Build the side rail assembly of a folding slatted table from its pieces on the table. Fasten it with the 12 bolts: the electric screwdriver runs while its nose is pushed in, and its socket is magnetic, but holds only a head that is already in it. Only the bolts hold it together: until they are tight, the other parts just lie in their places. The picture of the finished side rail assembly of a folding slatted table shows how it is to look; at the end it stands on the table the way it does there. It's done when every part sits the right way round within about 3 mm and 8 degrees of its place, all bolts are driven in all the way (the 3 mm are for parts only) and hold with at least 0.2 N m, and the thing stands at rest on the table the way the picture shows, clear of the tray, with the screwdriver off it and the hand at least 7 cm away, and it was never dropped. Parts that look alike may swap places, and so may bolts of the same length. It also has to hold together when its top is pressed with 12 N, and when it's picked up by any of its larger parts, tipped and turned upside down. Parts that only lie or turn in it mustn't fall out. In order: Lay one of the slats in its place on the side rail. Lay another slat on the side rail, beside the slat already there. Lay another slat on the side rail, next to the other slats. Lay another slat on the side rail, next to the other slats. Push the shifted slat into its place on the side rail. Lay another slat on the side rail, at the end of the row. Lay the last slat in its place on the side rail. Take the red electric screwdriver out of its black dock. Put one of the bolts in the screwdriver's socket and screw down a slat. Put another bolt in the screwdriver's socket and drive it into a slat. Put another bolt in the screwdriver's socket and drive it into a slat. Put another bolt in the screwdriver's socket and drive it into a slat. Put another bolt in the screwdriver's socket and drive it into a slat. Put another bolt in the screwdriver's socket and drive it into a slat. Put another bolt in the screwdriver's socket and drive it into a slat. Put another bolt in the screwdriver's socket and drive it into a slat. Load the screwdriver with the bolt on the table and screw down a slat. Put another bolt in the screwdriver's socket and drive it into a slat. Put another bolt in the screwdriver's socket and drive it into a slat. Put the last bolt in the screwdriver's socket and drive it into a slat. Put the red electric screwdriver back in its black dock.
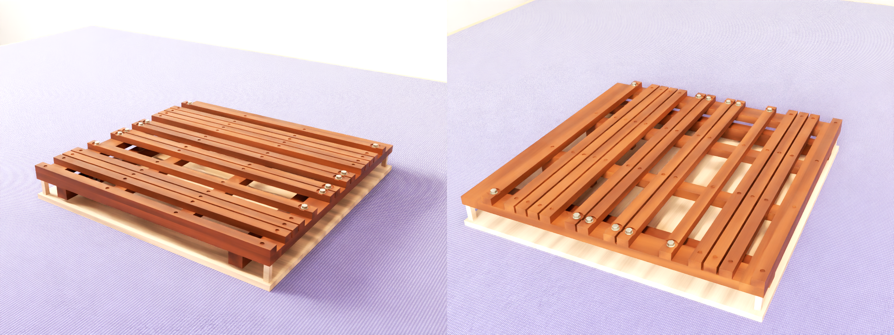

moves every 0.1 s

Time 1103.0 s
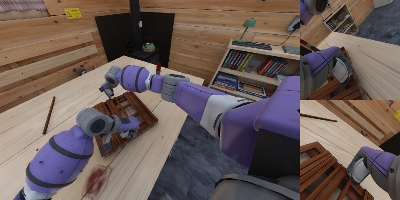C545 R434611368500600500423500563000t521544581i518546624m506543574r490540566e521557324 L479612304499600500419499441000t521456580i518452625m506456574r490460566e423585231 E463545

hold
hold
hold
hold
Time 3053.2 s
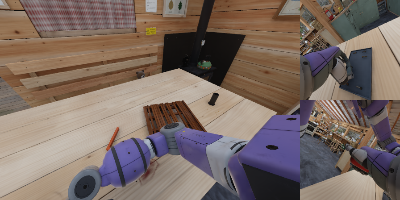C539 R447606219485581443467442426000t567595579i521540579m505537575r489535568e523586302 L374626235496600494554507584000t518460606i520447607m507455563r490457556e387550192 E471539

E626510
E645511
E655512
E652512
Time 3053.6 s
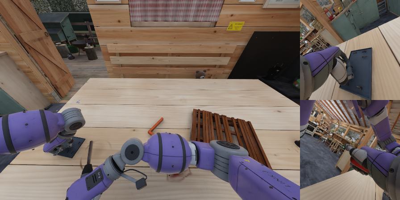C542 R449606246456581460432442455000t567595579i521540579m505537575r489535568e557586274 L395626299493600497591507541000t518460606i520447607m507455563r490457556e383550256 E506542

E638511
E614509
E581506
hold
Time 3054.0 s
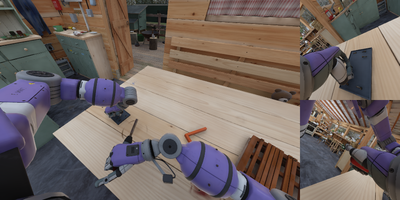C544 R465605272442581488419442496000t567595579i521540579m505537575r489535568e573585241 L446625345493600501599507489000t518460606i520447607m507455563r490457556e413548314 E533544

hold
hold
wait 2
Lt501494497
hold
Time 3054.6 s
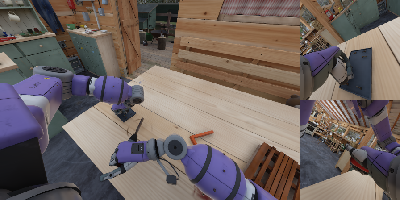C543 R469606279442581492419442502000t567595579i521540579m505537575r489535568e574587240 L455626353493600502598507482000t518459606i520447607m507455563r490457556e420550324 E535544

hold
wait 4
L500498500
L500492500
L501483499500501500500
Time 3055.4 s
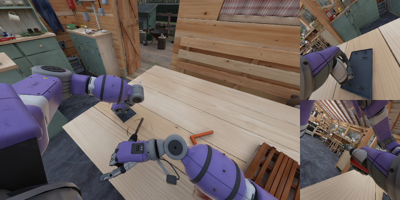C543 R469606279442581492419441502000t567595579i521540579m505537575r489535568e574587240 L455624353493600502598508482000t518459606i520447607m507455563r490457556e420550324 E535544

L503473499500506500500e494487500
L507469499499513501500
L511476498498522502500
L514484497497529502500
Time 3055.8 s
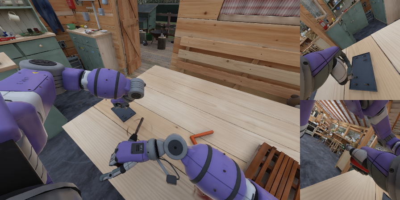C544 R471604274442581492419441501000t567595579i521540579m505537575r489535568e577584236 L460611347491600502591509460000t518459606i520447607m507455563r490457556e419542319 E535544

L514490496497532502500
L514491496497532502500
L514492496497530502500
L514492497496530502500
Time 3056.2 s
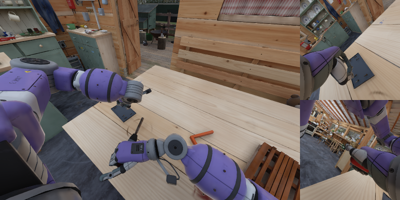C544 R471604274442581492419441501000t567595579i521540579m505537575r489535568e577584236 L466607346489599501564508423000t518459606i520447607m507455563r490457556e416540318 E535544

L514492497496529501500e491491495
L514492496496528501500
L513492496497527501500
L513493496497527501500
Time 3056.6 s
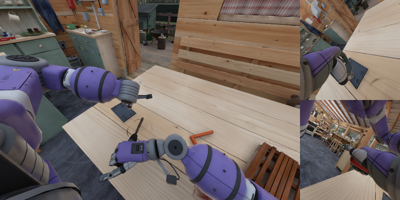C543 R469606279442581492419441502000t567595579i521540579m505537575r489535568e574586240 L469606349487599501531505405000t518459606i520447607m507455563r490457556e410540320 E535544

L512493497496525501500
L511493498496524501500i500505497
L511493498496523501500
L511493497497522501500
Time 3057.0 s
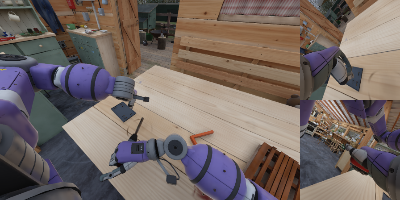C543 R469606279442581492419441502000t567595579i521540579m505537575r489535568e574586240 L475603348485599500492499400000t518459606i519447607m507455563r490457556e406538317 E535544

L510493497497522501500
L509494498496521500500
L510494498496521500500
L510494497496520501500
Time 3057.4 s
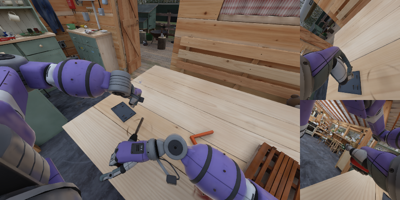C543 R469606279442581492419441502000t567595579i521540579m505537575r489535568e574586240 L479600347483599500461494408000t518459606i519447607m507455563r490457556e403537315 E535544

L509495497496519501500
L509495497497518500500
L509494498497518500500
L509494498496518501500
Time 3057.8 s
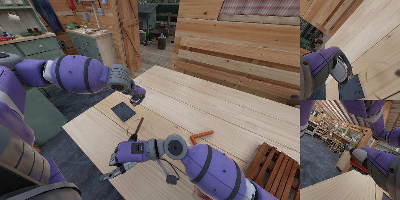C543 R469606279442581492419442502000t567595579i521540579m505537575r489535568e574586240 L482598345482598500441489420000t518459606i519447607m507455563r490457556e402536314 E535544

L509495498496518501500
L509495498497518500500
L508495498497517500500
L508495498496516501500
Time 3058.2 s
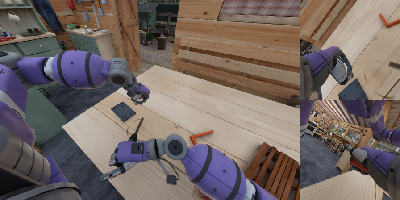C543 R469606279442581492419442502000t567595579i521540579m505537575r489535568e574586240 L486596344480598500420484442000t518459606i519447607m507455563r490457556e403535315 E535544

L508495498496516501500e505495505
L508496498496517500500
L508496499497517500500
L508496499496516501500
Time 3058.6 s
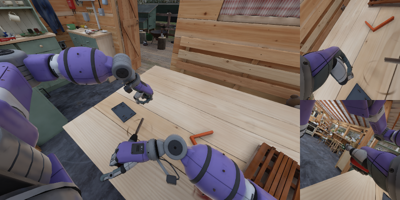C543 R469607279442581492419442502000t567595579i521540579m505537575r489535568e574587240 L490595344479598499409480464000t518459606i519447607m507455563r490457556e405535317 E535544

L508494499496516501500
L508495498496517501500
L508496497496517500500
L508495498496517500500
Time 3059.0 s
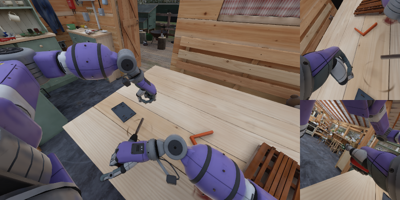C543 R469607279442581492419442502000t567595579i521540579m505537575r489535568e574587240 L493593343478598499403478488000t518459606i519447607m507455563r490457556e409535320 E535544

L509495498496518501500
L509495498496518501500
L509495498495518501500e516497510
L508494498496517501500
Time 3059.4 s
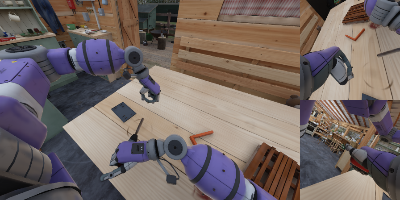C543 R469607279442581492419442502000t567595579i521540579m505537575r489535568e574587240 L497591342476597498404477516000t518459606i519447607m507455563r490457556e415535324 E535544

L507495499496515501500
L506497499497512501500
L503498499498506500500
hold
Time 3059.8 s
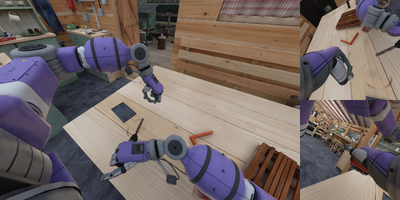C543 R469607279442581492419441502000t567595579i521540579m505537575r489535568e574587240 L499590342475597498407477530000t518459606i519447607m507455563r490457556e420535327 E535544

L499500500500500500500
hold
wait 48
Lt500494496
hold
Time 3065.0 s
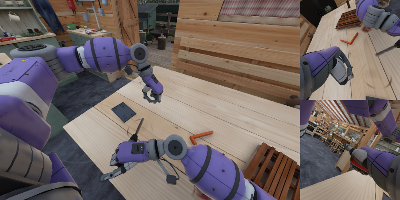C543 R469607279442581492419442502000t567595579i521540579m505537575r489535568e574587240 L499590342475597498407477530000t518459606i519447607m507455563r490457556e420535327 E535544

hold
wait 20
R501499501500500499500
R504499507499500496500
R508499514498500491500
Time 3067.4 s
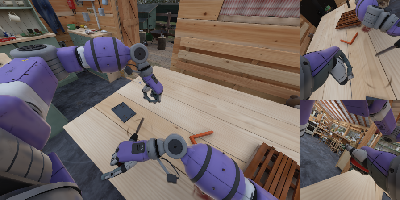C543 R470607280443582492418443502000t567595579i521540579m505537575r489535568e574586241 L499590342475597498407477530000t518459606i519447607m507455563r490457556e420535327 E535544

R514499523497501486500
R518499529496501482500
R518499529496500482500
R516498527497500485500
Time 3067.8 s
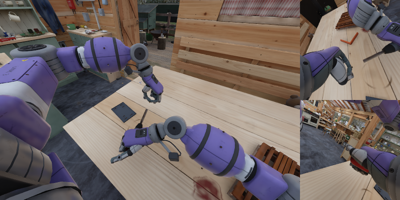C543 R476608290460591487408460505000t567595579i521540579m505537575r488535568e574575253 L499590342475597498407477530000t518459606i519447607m507455563r490457556e420535327 E535544

R511498521499501491500
R507498516
R503498508
hold
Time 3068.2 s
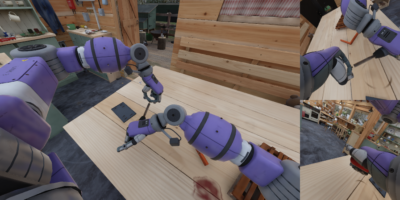C543 R481607298470594485405470507000t567595579i521540579m505537575r488535568e573570257 L499590342475597498407477530000t518459606i519447607m507455563r490457556e420535327 E535544

hold
hold
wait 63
L501500499
L501500497
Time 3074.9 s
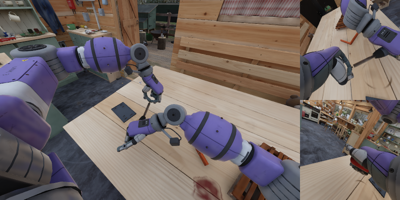C543 R481607298470594486405470507000t567595579i521540579m505537575r488535568e573570257 L499590341475597498407477530000t518459606i519447607m507455563r490457556e420535327 E535544

hold
L500500499
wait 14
L499500500
L499500498
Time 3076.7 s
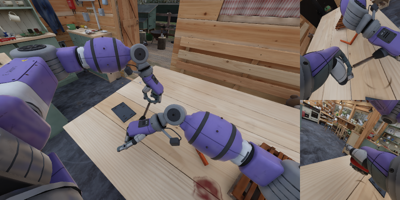C543 R481607298470594486405470507000t567595579i521540579m505537575r489535568e573570257 L499590341475597498407477530000t518459606i519447607m507455563r490457556e420535327 E535544

L498501496
L499501496
hold
L500500499
hold
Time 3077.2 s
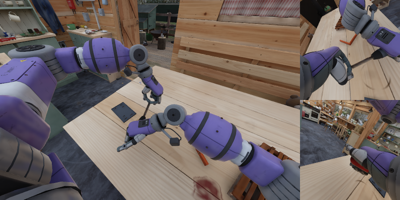C543 R481607298470594486405470507000t567595579i521540579m505537575r489535568e573570257 L498590340475597498407477530000t518459606i519447607m507455563r490457556e419535326 E535544

hold
hold
hold
hold
hold
Lt500495497
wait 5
L500500501
L501500502
L501499503
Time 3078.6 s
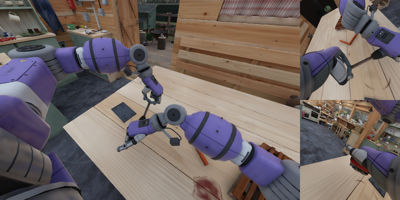C543 R481607298470594486405470507000t567595579i521540579m505537575r488535568e573570257 L498590340475597498407477530000t517459606i519447607m507455563r490457556e420535326 E535544

L501499503
L501499503
R499500499
hold
